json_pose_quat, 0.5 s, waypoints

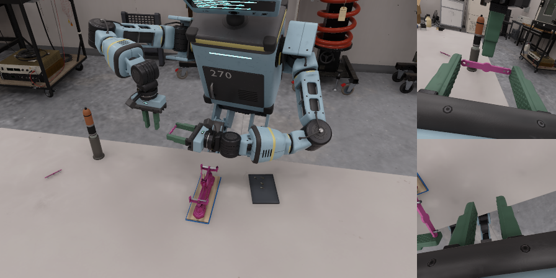R 461 -201 202, 0 1 -100, 1 -100 -1, 28. L 465 -109 199, 0 -100 4, -100 0 -1, 66. Base. Camera 1302 324 861, -75 -27 -60, -34 94 0
{"right": {"position": [0.461, -0.201, 0.202], "rotation": [0.004, -1.000, -0.005, 0.000], "gripper": 0.028}, "left": {"position": [0.465, -0.109, 0.199], "rotation": [0.506, 0.488, -0.494, 0.511], "gripper": 0.066}, "base": [0.000, 0.000, 0.000]}

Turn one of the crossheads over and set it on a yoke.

{"right": {"position": [0.461, -0.201, 0.203], "rotation": [0.008, -1.000, -0.005, -0.001]}, "left": {"rotation": [0.506, 0.490, -0.497, 0.506], "gripper": 0.056}, "base": [0.015, -0.071, 0.063]}
